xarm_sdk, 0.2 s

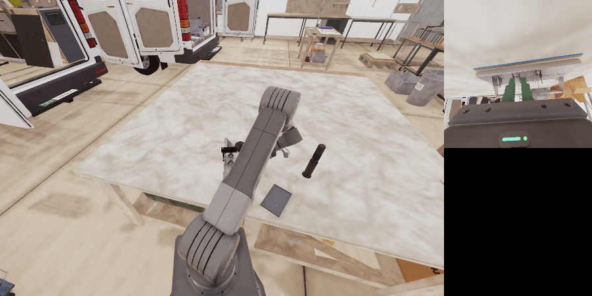R 553 -282 58, 20 72 -66, -96 27 0, 12. Base. Camera -85 -14 736, 72 -10 -68, -13 -99 0
arm.set_servo_cartesian([553.3, -282.2, 57.7, 179.6, 48.6, -106.2])
arm.set_gripper_position(93)
base.move(0.0, 0.0, 0.0)

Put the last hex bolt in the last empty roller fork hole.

arm.set_servo_cartesian([537.0, -286.5, 62.4, 179.6, 42.4, -116.9])
arm.set_gripper_position(116)
base.move(0.1, 0.2, 0.0)
